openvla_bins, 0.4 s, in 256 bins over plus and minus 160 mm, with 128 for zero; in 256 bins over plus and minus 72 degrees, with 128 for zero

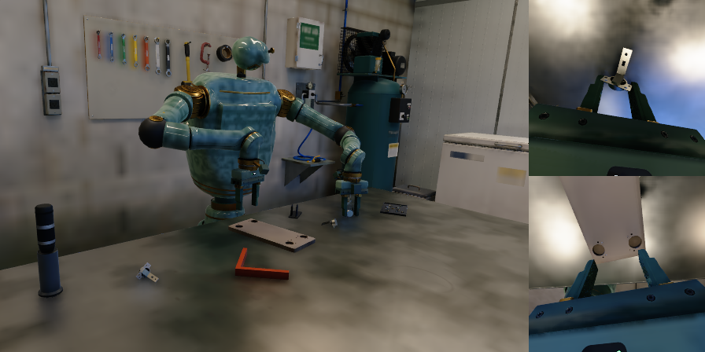R -56 92 1291, -4 98 21, -64 14 -76, 64. L 322 137 1468, -1 99 12, 96 -2 28, 38. Base. Camera 447, 4 -98 -21

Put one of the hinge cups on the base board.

128 128 128 128 128 128 149 128 129 128 128 128 128 1 128 128 128
